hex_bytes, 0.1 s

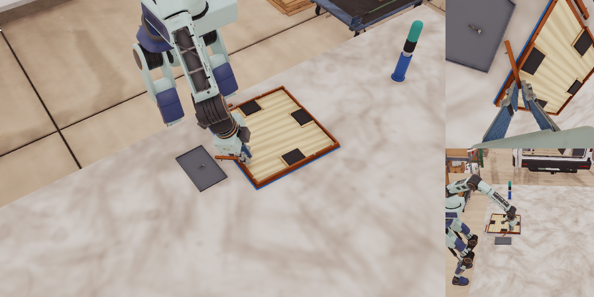R 57 1052 821, 32 92 20, 20 -28 94, 9. Base. Camera 1099, -1 78 63, 100 1 0

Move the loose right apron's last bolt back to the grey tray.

7F98077E8800800800FF1800800800
